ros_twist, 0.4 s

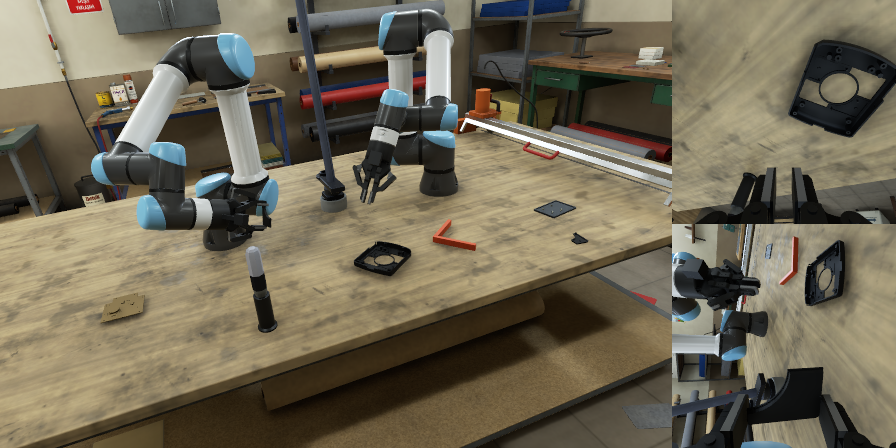R 395 -331 214, -32 87 -37, 26 -30 -92, 53. L 388 -16 197, 23 -45 -86, 63 75 -22, 12. Camera 1444 -449 684, -85 27 -45, 34 94 -9

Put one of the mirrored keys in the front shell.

right_twist: {linear: {x: -0.012, y: 0.191, z: 0.077}, angular: {x: 0.69, y: -0.20, z: 0.09}}
right_gripper: {position: 0.049}
left_twist: {linear: {x: -0.021, y: -0.009, z: 0.147}, angular: {x: -0.67, y: 0.04, z: 0.26}}
left_gripper: {position: 0.011}
